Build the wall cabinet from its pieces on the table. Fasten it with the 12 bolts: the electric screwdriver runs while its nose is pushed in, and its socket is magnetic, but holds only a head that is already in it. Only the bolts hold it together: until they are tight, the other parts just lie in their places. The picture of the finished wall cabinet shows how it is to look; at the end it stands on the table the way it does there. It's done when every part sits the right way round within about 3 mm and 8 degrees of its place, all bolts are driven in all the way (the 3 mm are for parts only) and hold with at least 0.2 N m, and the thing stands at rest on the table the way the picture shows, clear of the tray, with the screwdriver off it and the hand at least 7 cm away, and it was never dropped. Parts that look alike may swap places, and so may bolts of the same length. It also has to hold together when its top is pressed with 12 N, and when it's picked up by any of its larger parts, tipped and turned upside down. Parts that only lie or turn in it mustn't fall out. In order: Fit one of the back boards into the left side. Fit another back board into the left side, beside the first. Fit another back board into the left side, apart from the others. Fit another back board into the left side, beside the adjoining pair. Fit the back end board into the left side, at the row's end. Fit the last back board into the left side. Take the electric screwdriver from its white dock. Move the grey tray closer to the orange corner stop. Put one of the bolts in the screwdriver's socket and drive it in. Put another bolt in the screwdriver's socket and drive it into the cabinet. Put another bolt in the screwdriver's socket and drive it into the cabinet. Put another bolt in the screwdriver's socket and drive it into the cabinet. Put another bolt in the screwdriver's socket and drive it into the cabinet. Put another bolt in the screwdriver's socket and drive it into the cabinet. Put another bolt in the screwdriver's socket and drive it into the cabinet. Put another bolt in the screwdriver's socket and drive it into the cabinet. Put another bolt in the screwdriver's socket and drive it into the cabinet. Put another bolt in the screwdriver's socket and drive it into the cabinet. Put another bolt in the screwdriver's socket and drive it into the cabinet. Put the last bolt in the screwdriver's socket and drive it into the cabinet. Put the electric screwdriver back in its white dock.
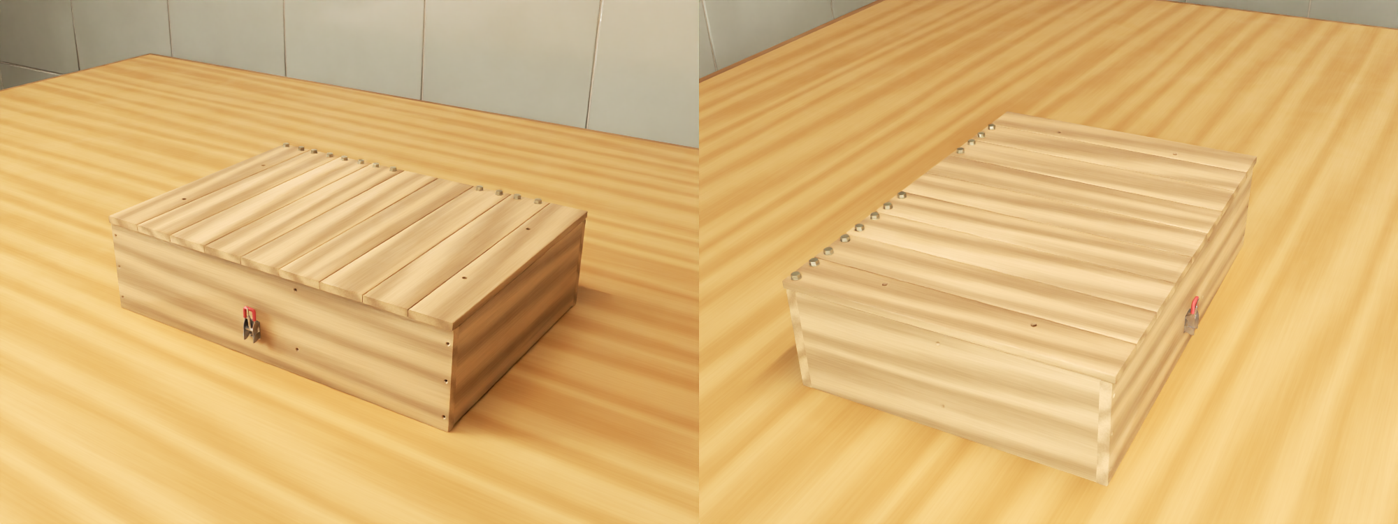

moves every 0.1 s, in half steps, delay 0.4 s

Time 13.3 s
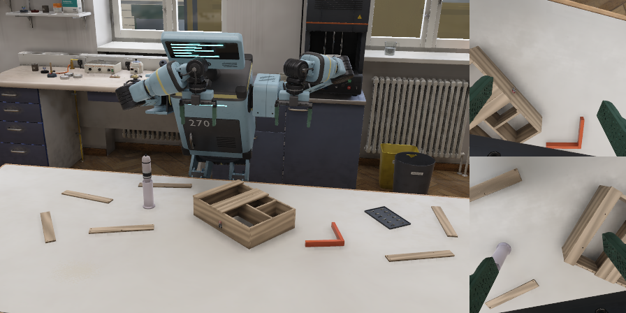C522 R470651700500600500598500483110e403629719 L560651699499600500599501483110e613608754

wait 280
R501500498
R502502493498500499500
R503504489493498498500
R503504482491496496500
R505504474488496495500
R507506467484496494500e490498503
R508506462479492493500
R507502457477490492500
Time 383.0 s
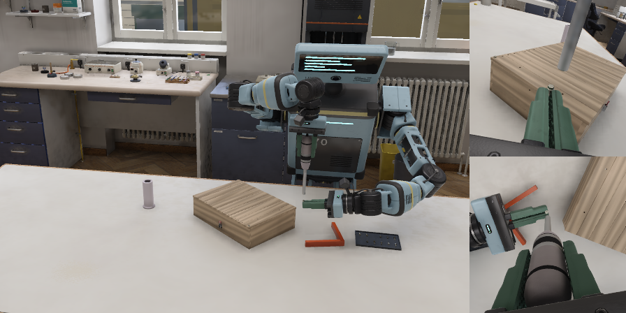C522 R561651620501600500403501526033e510617674 L561694618405515526526499596002e676686648

R501512498
R502510499
R502508499
R502510499
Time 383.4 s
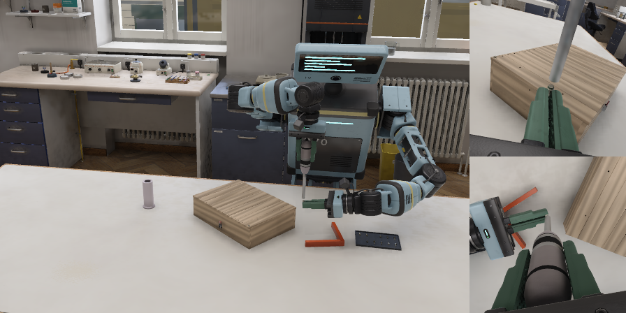C522 R561655618501600500403501526033e510618673 L561694618405515526526499596002e676686648

R502512499
R502510499
R502508499
hold
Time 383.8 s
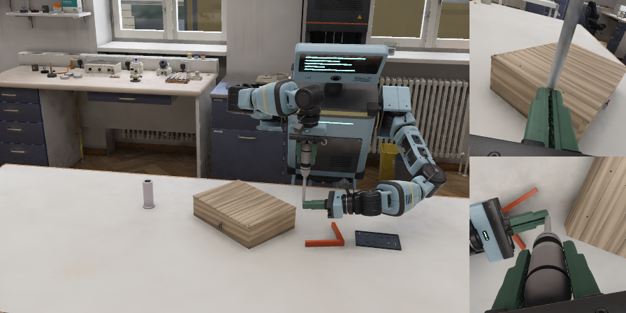C522 R561657618501600500403501526033e510619673 L561695618405516526526499597002e676686648

hold
R500504500
R500500500
R500498500
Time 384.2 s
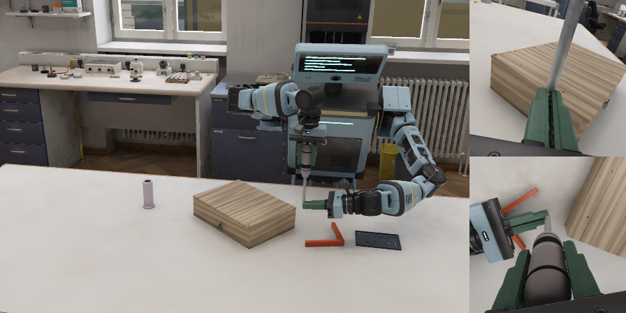C522 R561658618500600500403500526033e510620673 L561695618405516526526499596002e676685648

hold
hold
hold
hold
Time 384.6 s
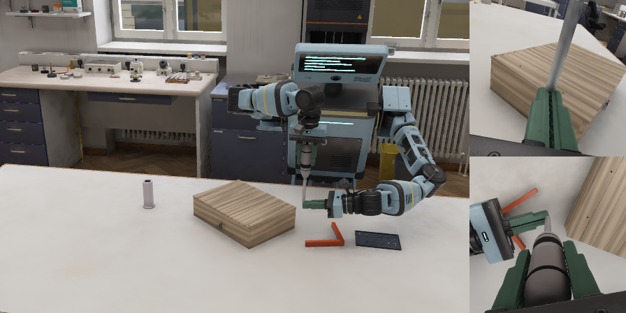C522 R561658618501600500403500526033e510620673 L561694618405516526526499596001e676685648

hold
hold
hold
hold
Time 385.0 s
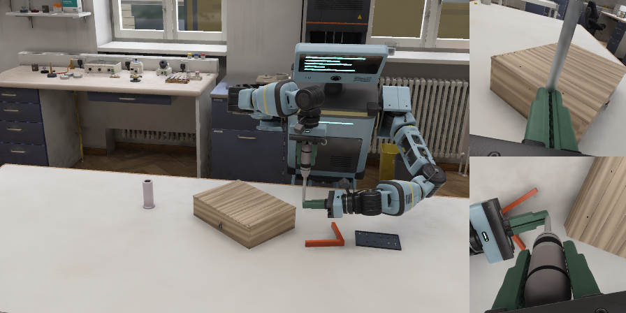C522 R561657618501600500403500526033e510620673 L561694618405516526526499596001e676685648

hold
hold
hold
hold
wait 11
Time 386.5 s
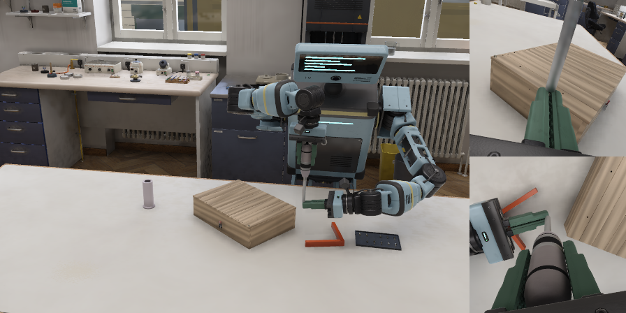C522 R561658618501600500403500526033e510620673 L561694618405516526526499596001e676686648

L500498500500500500515
L500498500500500500512
R501500502
hold
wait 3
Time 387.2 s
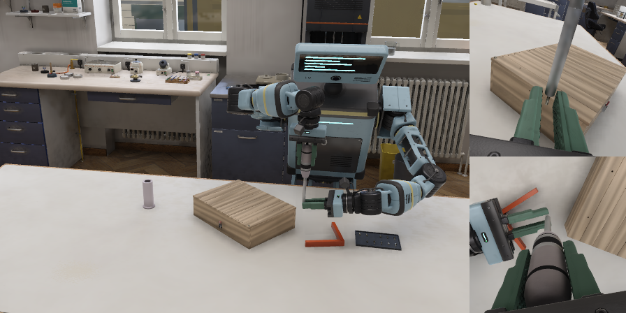C522 R561658618501600500403501526033e510620673 L561694618405515526526500596013e676685648

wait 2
R500492500 L506498498
R500484500 L513498496498500499500
R498472499 L528500494484502488500
R493466498 L543504492468504474495
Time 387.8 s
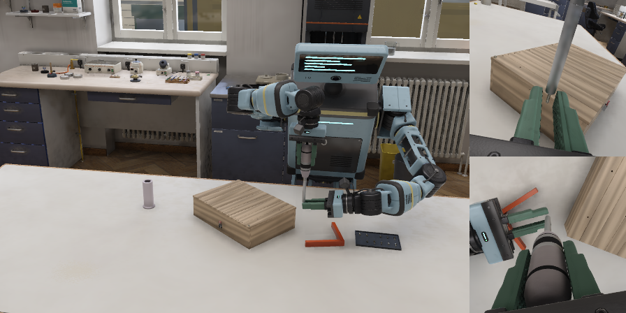C522 R561658618501600500403501526033e509620673 L561694618405515526526499596013e676685648

R472476495 L563518487446512455500
R447494490 L579534486429522439500
R422512482 L593540483424532434500
R407522480 L605544483427542433500
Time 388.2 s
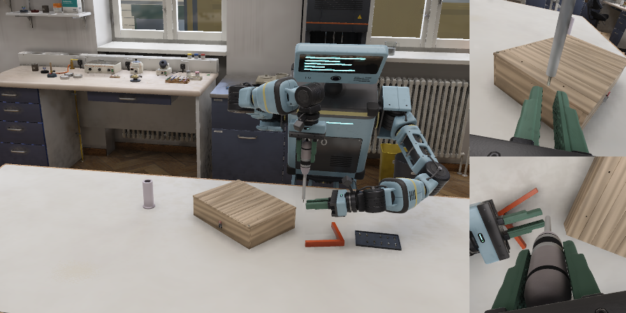C522 R561654618501600500403501526033e510619673 L565694617406524525527506596013e679683648

R402526482 L611544482437550437500
R402524482 L611540482444556441500e512440497
R401526480e466514518 L610538484453560444500
R403528479 L608536485463564448500
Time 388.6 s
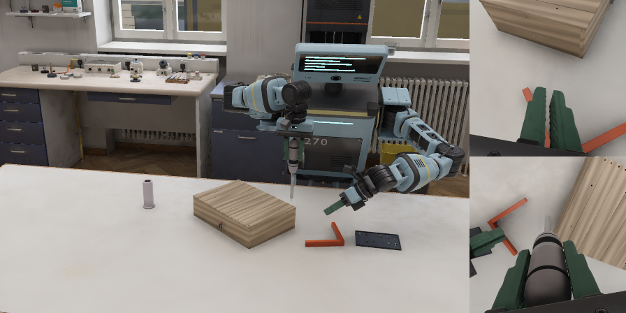C522 R548654615501600500403501526033e506619675 L583701614431571515553535577006e688664643

R416524480 L597536483473566454500
R431522482 L577534485481564460500
R455522488501502502500 L550538492487552468500e491492498
R478518496 L524536497492536479500
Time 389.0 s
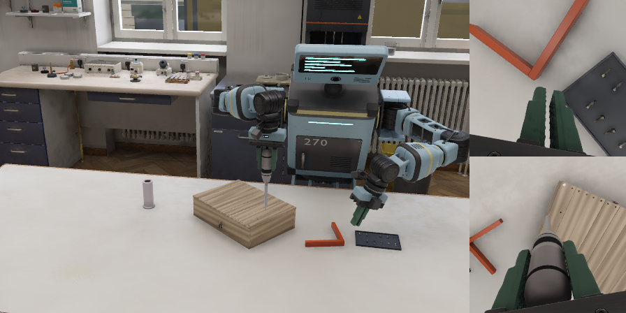C522 R526660611501600500403501526033e497623679 L607710610471596501591527532006e692651643

R494512500 L508528498497518490500
R499508502 L500522500501506496500
hold
hold
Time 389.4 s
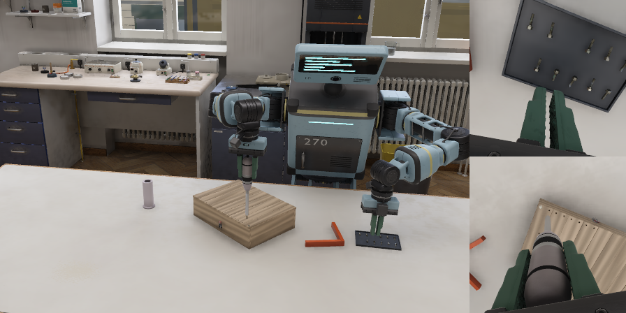C522 R513665608501600501404500527033e493626680 L622717607496600494599503488006e692649643

L501500502
hold
R500498500
hold
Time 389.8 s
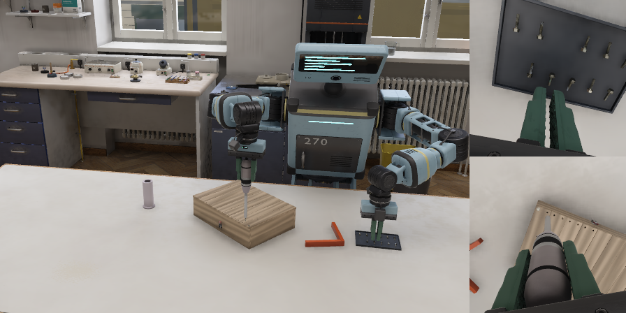C522 R513667608500600501404500527033e492627680 L622721607499600494599500483006e690650642

hold
hold
hold
hold
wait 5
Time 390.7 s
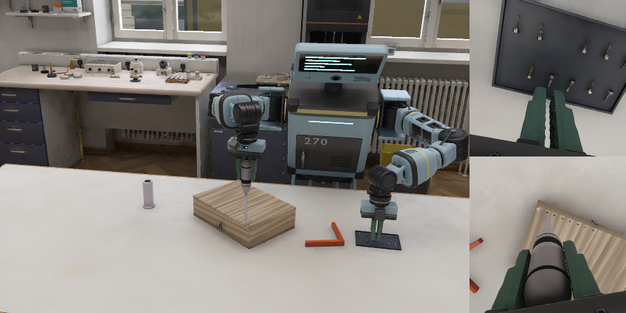C522 R513667608500600501404500527033e492627680 L622721607499600494599500483006e691650642

hold
hold
hold
hold
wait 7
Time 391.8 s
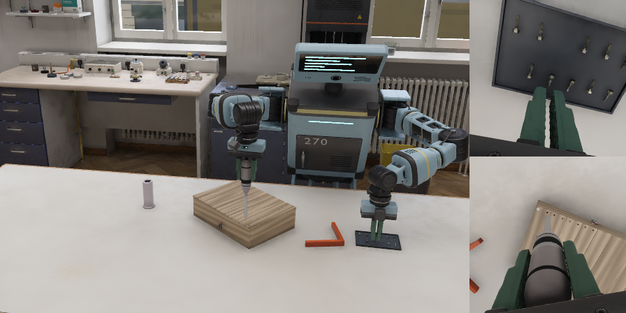C522 R513667608500600501404500527033e492627680 L622721607499600494599500483006e691650642

hold
hold
hold
hold
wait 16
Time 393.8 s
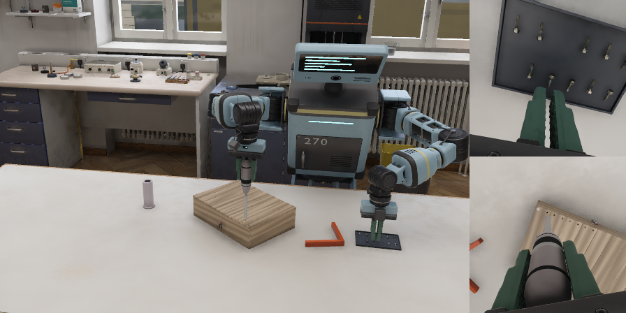C522 R513667608500600501404500527033e492627680 L622721607499600494599500483006e691650642

hold
hold
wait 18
R499504496 L501512502
R498512492 L501528504
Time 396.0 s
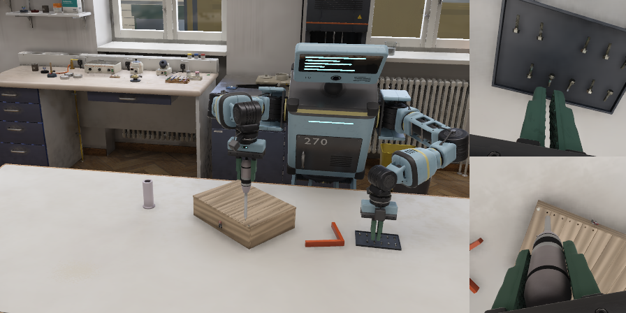C522 R513667608500600501404500527033e492627680 L622721607499600494599500483006e691650642

R498516494 L501528504
R499514498 L500516500
R500512500 L500508500
R500512500 L501506502
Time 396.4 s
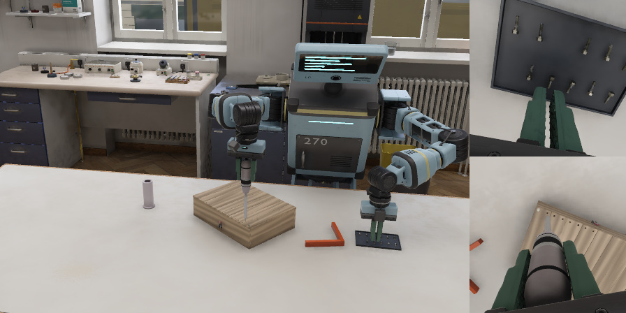C522 R512668608500600501404500527033e492627680 L622723608499600494599500483006e690650642

R500512500
R501512502
R500514500
hold
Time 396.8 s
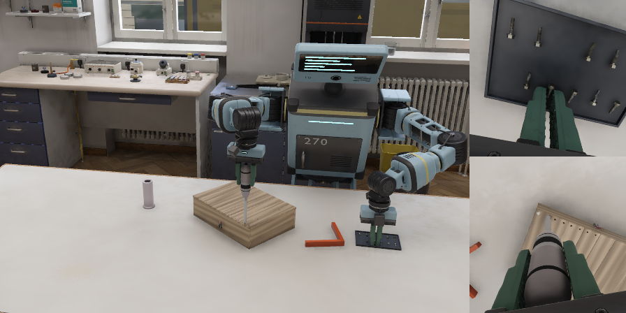C522 R512671607500600501404500527033e492629680 L622726608499600494599500483006e690653642

hold
L500502500500500500497
hold
hold
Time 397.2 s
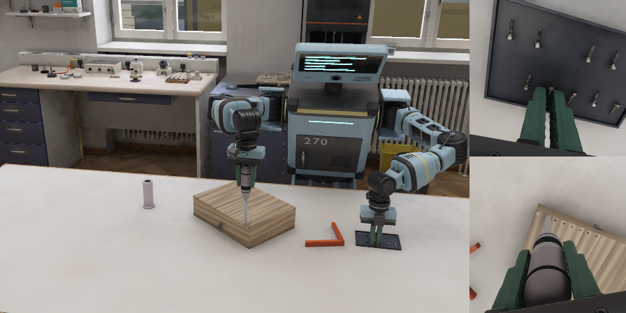C522 R512672607500600500404500527033e492629680 L622726608499600494599500483006e690653643

hold
hold
L501502498500500500497
hold
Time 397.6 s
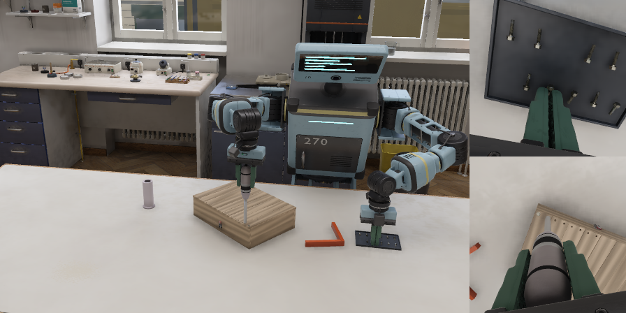C522 R512672607500600500404500527033e492630680 L622726608499600494599500483002e690653643

hold
hold
hold
hold
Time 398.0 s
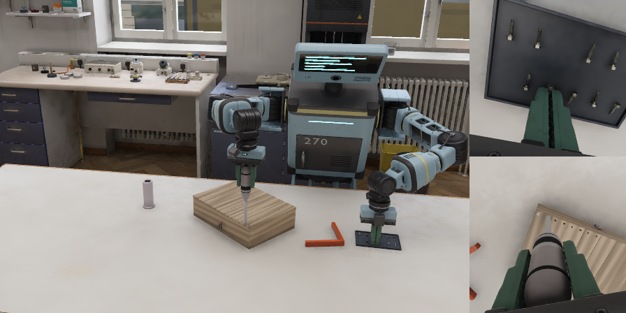C522 R512672607500600500404500527033e492630680 L622726608499600494599500483002e690653643

hold
hold
hold
hold
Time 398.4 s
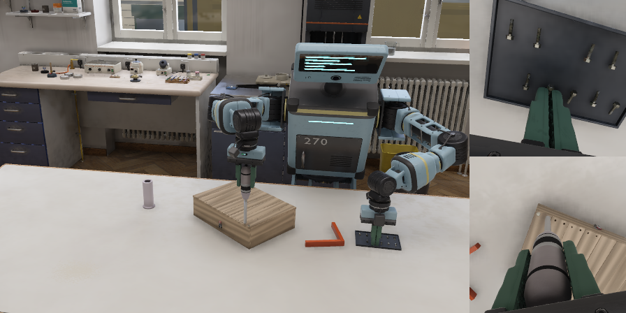C522 R512672607500600500404500527033e492630680 L622726608499600494599500483002e690653643

hold
hold
L499496498
L498490499501500502500
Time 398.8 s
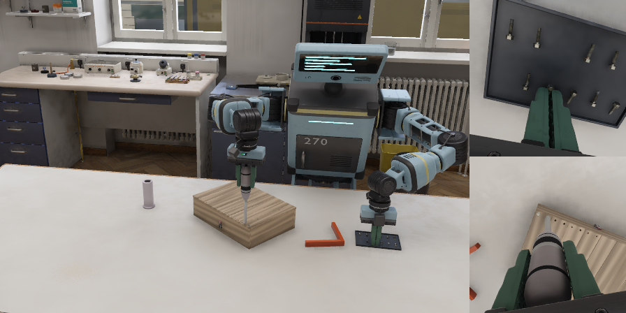C522 R512672607500600500404500527033e492630680 L622726608499600494599500483002e690653643

L492476500503494510500
R498508501 L485464504505484519500
R498510501 L457460510513472532500
L428464516521462540500
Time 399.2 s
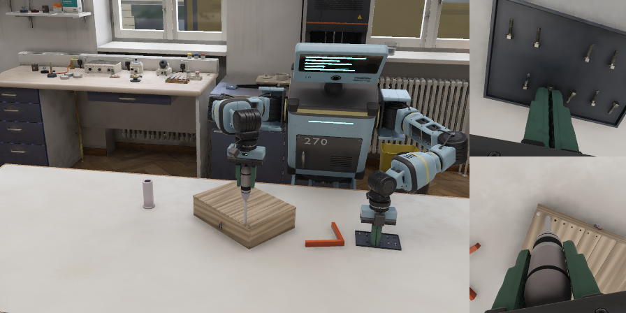C522 R512672607500600500404500527033e492630680 L622726608499600494599500483002e690653643

R500510500500500500500 L402468519526456542500
L387470521529454544500e475522492
L382472524532456541500
R498510501 L383472526535458538500
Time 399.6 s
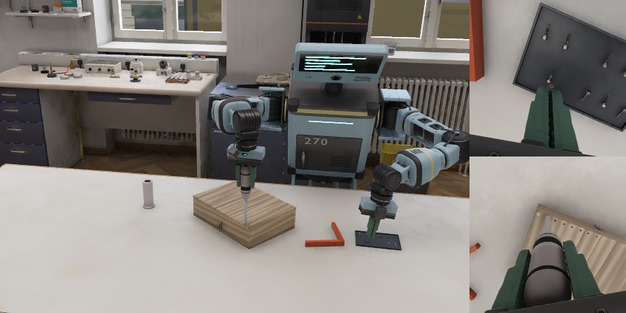C522 R512672607500600500404500527033e492630680 L616718609482598499598518499002e694652644

L382474524538460533500
L382474522541460528500
R499510498 L382472524542462526500e438520492
L385470526543464521500
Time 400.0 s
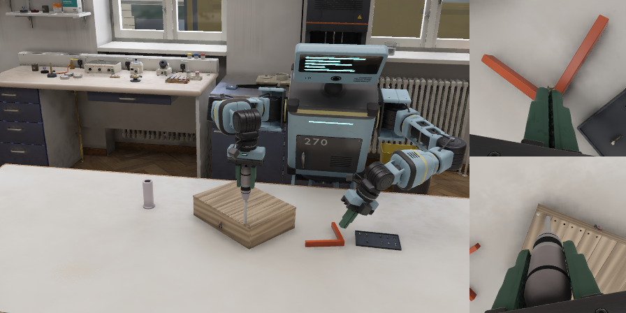C522 R512673607500600500404500527033e491630680 L592712615452587510583542538002e688657642

L387472527545466519500
L389474527544468515500
L400478522543470513500
L412486518544472509500
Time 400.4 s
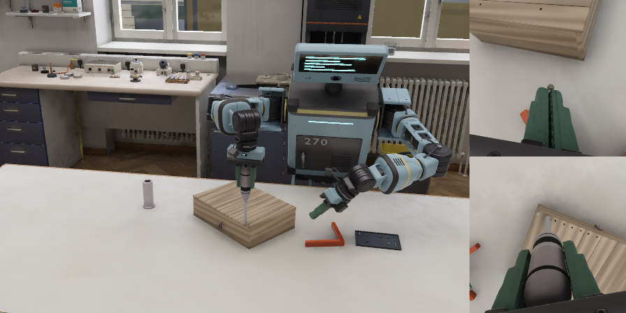C522 R512673607501600500404501527033e491630680 L566706620432571517558538572002e676663641

L441502510537478506500
L468516505526484503500
L489520499513492503500
L498516499504498501500
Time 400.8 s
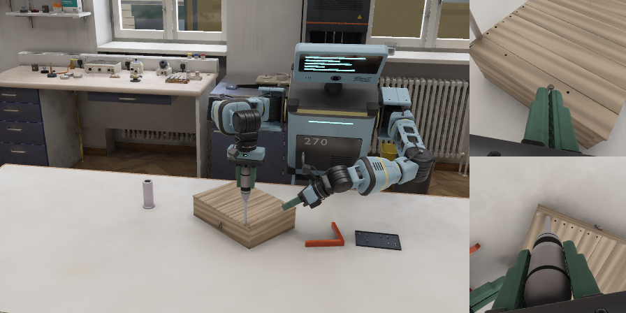C522 R512673607501600500404501527033e492630680 L544700625421557522536515592002e661667641

L499514498
L499512498
L499512498
L499512498
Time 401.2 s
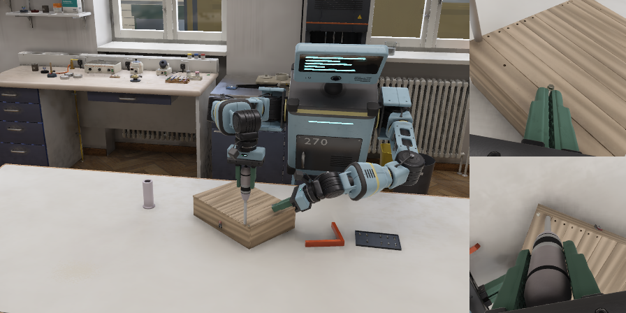C522 R512673607500600500404500527033e492630680 L537703626417551523527499596002e654671643

hold
L499514498
hold
hold
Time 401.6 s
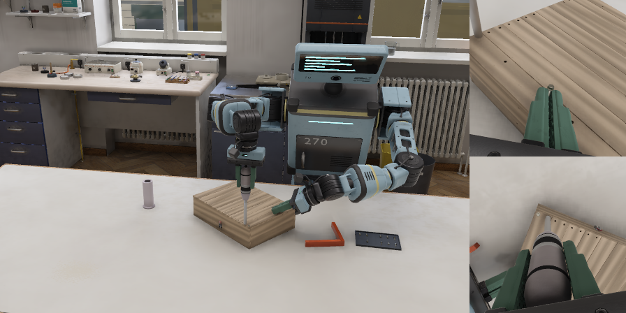C522 R512673607500600500403500526033e492630680 L537704626417551523527500596002e654673643

hold
hold
R498506499
R498494499
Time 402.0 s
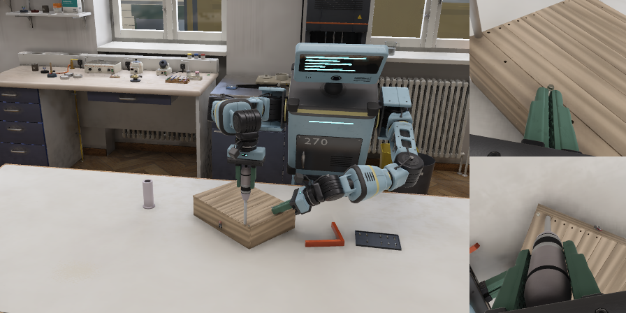C522 R512673607500600500403500526033e491630680 L537705626417550523527500596002e654673643

R499482498
R500478500
R501474502
R504470501 L499510498
R515464502 L499506498
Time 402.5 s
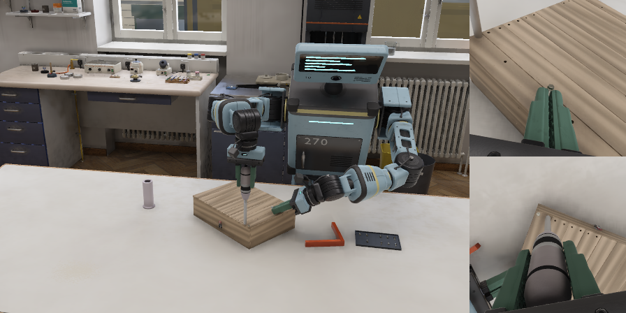C522 R512672607501600500404501527033e492630680 L537705626417550523527500596002e654673643

R538464508 L499498498501500502500
R564466513 L506490498502500508500
R587468522 L519480495505500517500
R599468527 L537474490506500523500
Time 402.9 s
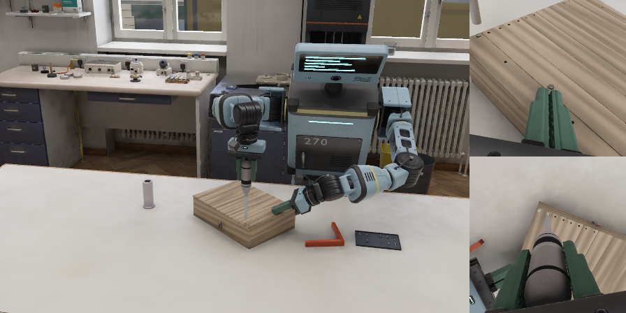C522 R513666607501600500404501527033e493628680 L537705626417551523527500596002e653673643

R601468528 L557474480507498527500
R599468527 L570474476508500529500
R598472525 L576474475508500529500
R594474524e544474488 L570476476505500526500
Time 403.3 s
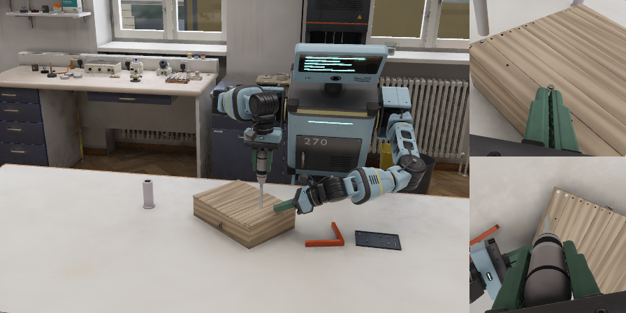C522 R528659611500600500404500527033e496624679 L540702625413543524527499596002e656675644

R581478523 L551482484503500518500
R561484518 L531490491503500512500
R534494511 L512496497
R514502504
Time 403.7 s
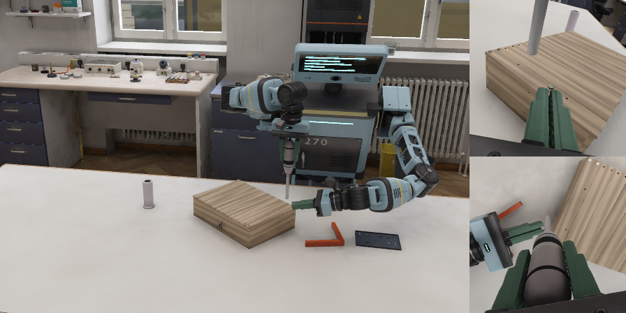C522 R550653616500600500404500527033e504619676 L555696620406523525526499597002e669685647

hold
R500502500
R500500500
hold
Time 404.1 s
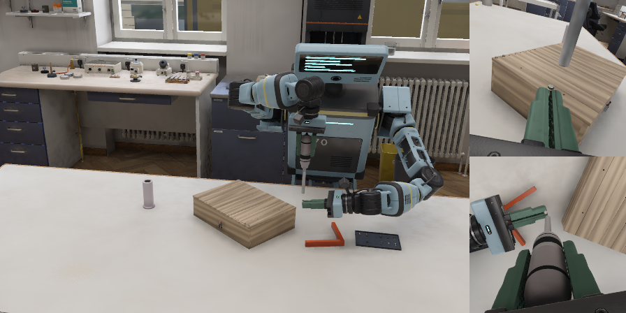C522 R561651620500600500404500527033e510616674 L561694618404515525526500597002e675689650

hold
hold
hold
hold
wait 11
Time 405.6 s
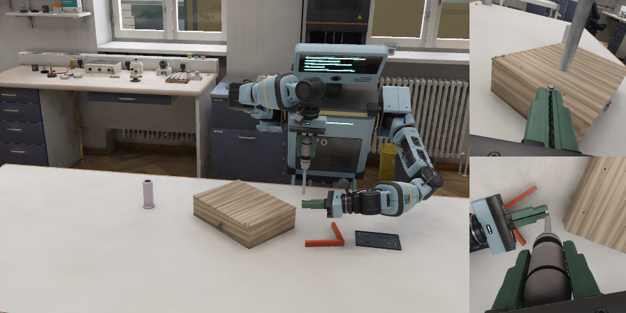C522 R561651620500600500404500527033e510616674 L560694618405516525526500597002e675689650

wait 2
R499506498
R498514494
R498520492
R498518494
R499514496
R499510498
R500510500
R501510502
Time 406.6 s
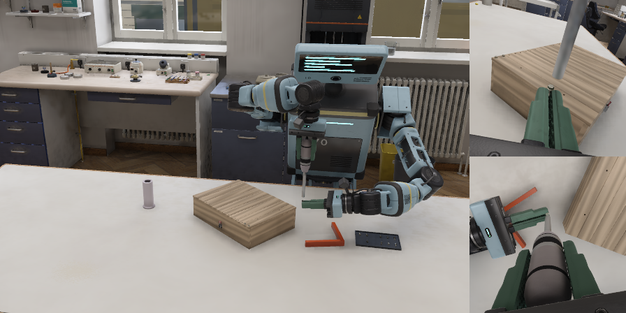C522 R561654618500600500404500527033e510618673 L560694618405516525526500597002e675689650

R502510501 L500496500
R504512501
hold
hold
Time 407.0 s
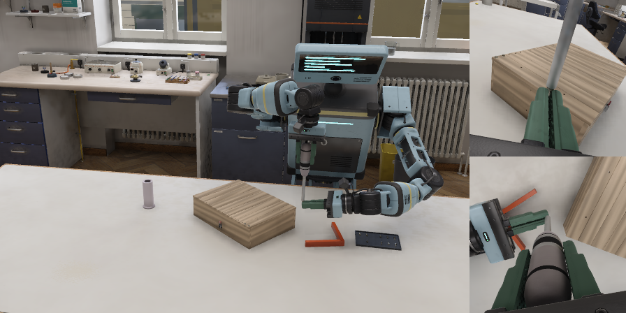C522 R561657618500600500404500527033e510619673 L561695618405516525526500597002e675689650

hold
hold
R500504500
R500498500
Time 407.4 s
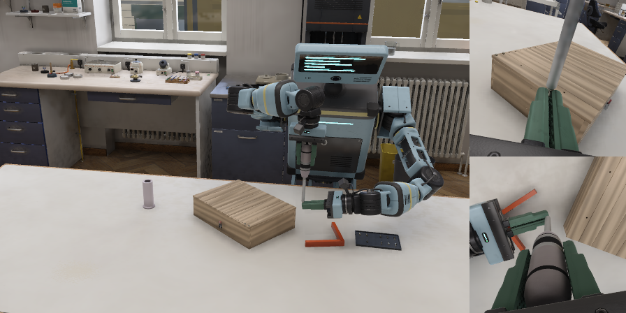C522 R561658618500600500404500527033e510619673 L561695618405517526526500597002e675689650

hold
hold
hold
hold
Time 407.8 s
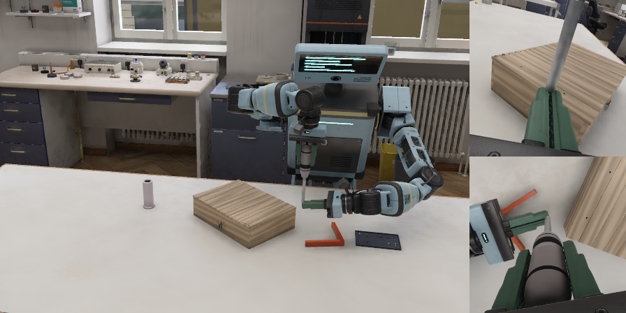C522 R561658618500600500404500526033e510619673 L561694618405516526526500597001e675689650

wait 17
L500498500501500502514
L500498500501500502511
hold
hold
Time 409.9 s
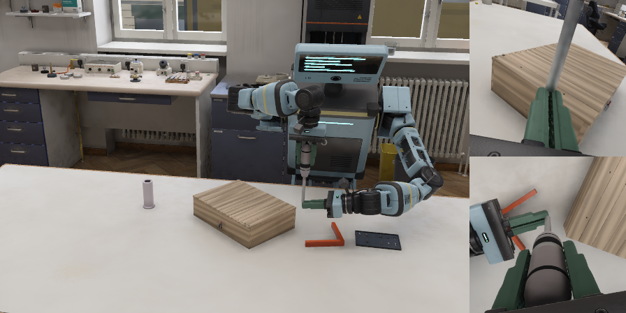C522 R561657618500600500404500527033e510619673 L561694618405516525526500597002e675689650

hold
hold
hold
hold
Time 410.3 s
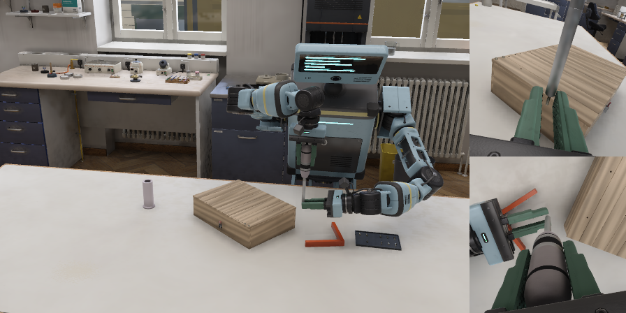C522 R561658618500600500404500527033e509620673 L560694618404515526526500597013e675689650

hold
R500492500 L506500500
R498484501 L514498498497502497500
R496472501 L529500492484502486500e527468486
R492466500 L544506488466504474496
R470474498 L567518486442514456500
R444490493 L587532484423524440500
